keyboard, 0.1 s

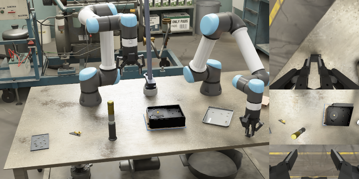R -36 662 1610, 0 100 0, 99 0 14, 85. L 601 1006 1571, 0 100 0, -74 0 67, 18. Camera 1045, -1 43 90, 100 3 0

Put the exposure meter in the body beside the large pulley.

L> a7 r14 w2 e4 x9
